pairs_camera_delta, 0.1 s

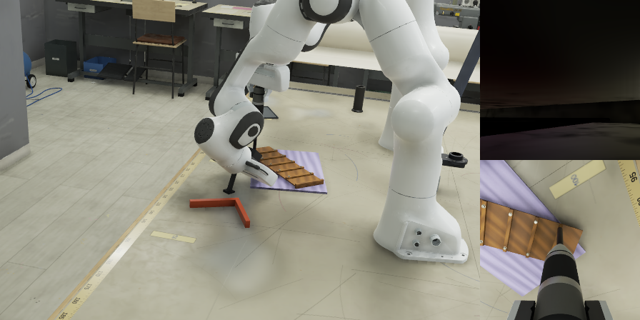R 57 -198 1825, -7 93 37, -73 -30 62, 37. L 49 46 1722, 50 43 75, -69 -31 65, 0. Camera 701, 7 -93 -37

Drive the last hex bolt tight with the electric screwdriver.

R: position x=+0 y=+3 z=+1 rotation rx=-0.1 ry=+0.2 rz=+0.1 grip=-37 | L: position x=+2 y=+6 z=+2 rotation rx=-0.3 ry=+0.0 rz=-0.1 grip=+1
